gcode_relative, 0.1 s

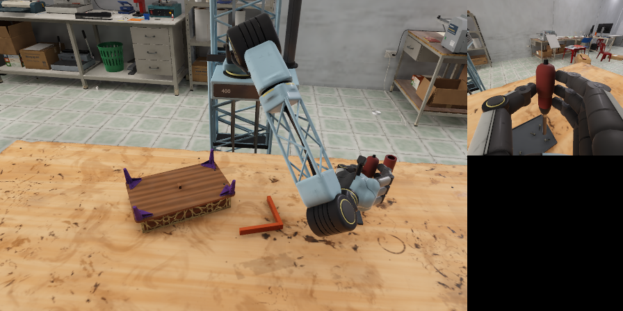R 621 394 168, -82 54 -16, 56 83 -4, 29, tips 0 -27 175, 30 25 177, 0 26 177, -30 24 178. Camera 1359 60 702, -83 -6 -56, -8 100 2

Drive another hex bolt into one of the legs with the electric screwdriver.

G91 G1 X0.1 Y0.5 Z-1.9 A0.0 B0.0 C0.0 S13.8
